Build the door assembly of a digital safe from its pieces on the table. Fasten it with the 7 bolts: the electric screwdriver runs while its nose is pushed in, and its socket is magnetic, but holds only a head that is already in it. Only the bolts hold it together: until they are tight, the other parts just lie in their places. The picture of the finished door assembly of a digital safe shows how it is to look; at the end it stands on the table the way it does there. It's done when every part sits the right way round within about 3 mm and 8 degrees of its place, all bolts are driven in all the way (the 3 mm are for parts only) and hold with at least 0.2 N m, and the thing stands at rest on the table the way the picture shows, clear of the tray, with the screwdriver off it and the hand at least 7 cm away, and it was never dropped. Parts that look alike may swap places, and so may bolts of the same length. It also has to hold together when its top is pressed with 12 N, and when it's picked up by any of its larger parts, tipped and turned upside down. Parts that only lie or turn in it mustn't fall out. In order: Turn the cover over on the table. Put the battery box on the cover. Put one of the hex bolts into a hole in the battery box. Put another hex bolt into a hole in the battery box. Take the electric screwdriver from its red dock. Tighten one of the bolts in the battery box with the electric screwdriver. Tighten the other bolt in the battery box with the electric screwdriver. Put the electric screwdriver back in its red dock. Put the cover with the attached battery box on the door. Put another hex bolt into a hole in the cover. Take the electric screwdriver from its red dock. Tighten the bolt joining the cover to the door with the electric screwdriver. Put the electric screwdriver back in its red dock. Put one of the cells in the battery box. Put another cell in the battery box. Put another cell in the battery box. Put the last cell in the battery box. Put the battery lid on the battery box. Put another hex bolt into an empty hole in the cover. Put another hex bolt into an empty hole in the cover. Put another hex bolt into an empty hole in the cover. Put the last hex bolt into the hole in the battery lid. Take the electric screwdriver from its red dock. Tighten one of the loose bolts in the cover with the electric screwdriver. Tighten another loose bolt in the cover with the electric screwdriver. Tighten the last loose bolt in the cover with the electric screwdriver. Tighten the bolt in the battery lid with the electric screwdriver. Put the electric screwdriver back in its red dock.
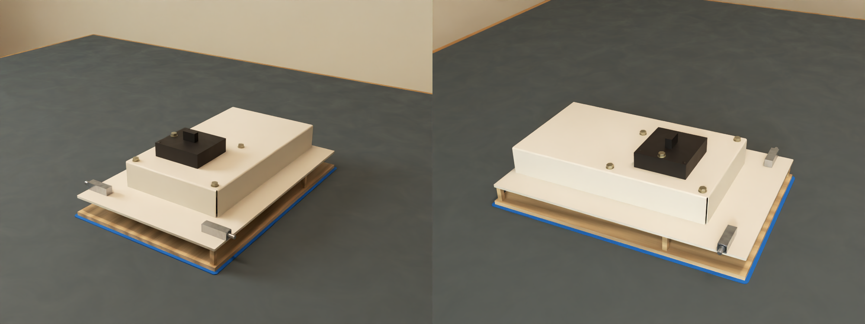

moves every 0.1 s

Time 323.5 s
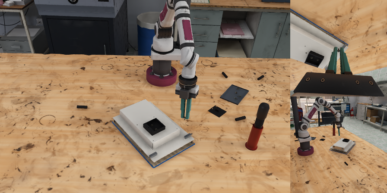C536 R542680452499599487589495455008

R479506484496500507500
R488511491
R495514496
R499511498
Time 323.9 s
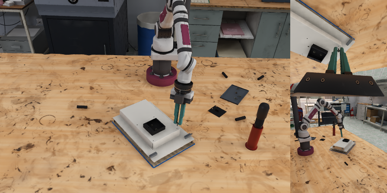C536 R536683448494598484589498455008

R500506499
hold
hold
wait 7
R499501500
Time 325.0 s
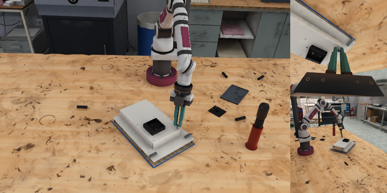C536 R536685448493598484589498455008

R499502499
R499503498
R499503499
R499503500
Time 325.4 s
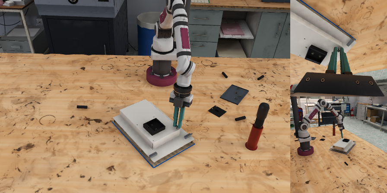C536 R536686447493598484589498455008

R500503500
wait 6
R500501501
R500500501
R500499501
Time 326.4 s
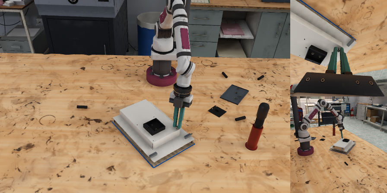C536 R536686447493598483589498455008

hold
R501499500
R501499501
R501499502
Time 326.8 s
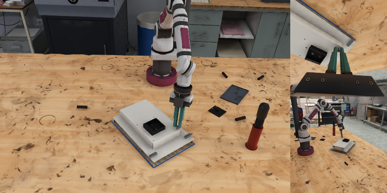C536 R536686447493598484589499455008

R501500502
R501501501
R500502500
R499503500
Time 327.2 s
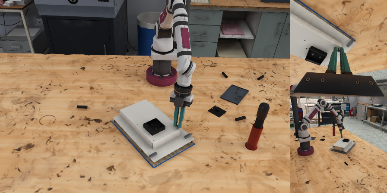C536 R536687448493598484589499455008

R499503500
hold
hold
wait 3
R500501500
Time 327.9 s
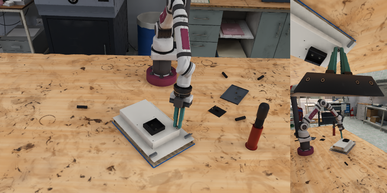C536 R536687448493598484589498455008

R500502501
R500502501
R500502501
R500502501
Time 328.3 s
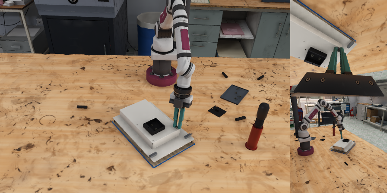C536 R536688448493598483589498455008

R500502500
R500502500
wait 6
R500501501
R500500501
hold
R500499500
hold
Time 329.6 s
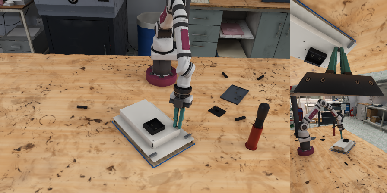C536 R536688448493598484589498455008

hold
R500501500
R500502500
R500502500
R500502500
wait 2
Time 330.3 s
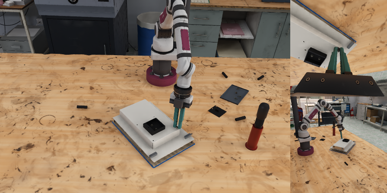C536 R536688449493598484589498455008

hold
hold
R500502500499500500514
R500502500499500500507
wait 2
